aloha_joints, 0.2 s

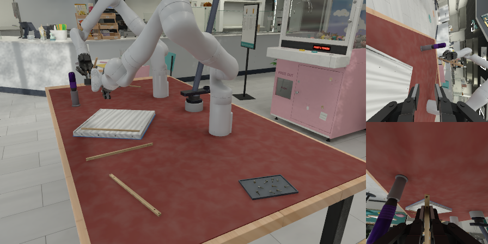R joints -45 46 -10 88 -27 76 -34, 468 -447 141, -1 68 -73, -99 -8 -7, 8. L joints -32 63 -59 111 -45 26 47, 480 16 187, 0 -93 -37, -14 -37 92, 30. Camera 730 1251 489, -44 -82 -36, -88 47 0
[-0.563, 1.102, -1.033, 1.934, -0.788, 0.454, 0.817, 0.35, -0.784, 0.796, -0.180, 1.544, -0.469, 1.324, -0.597, 0.10]

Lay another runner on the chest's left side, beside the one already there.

[-0.601, 1.315, -1.141, 1.950, -0.845, 0.408, 0.929, 0.35, -0.778, 0.790, -0.162, 1.630, -0.559, 1.345, -0.737, 0.00]
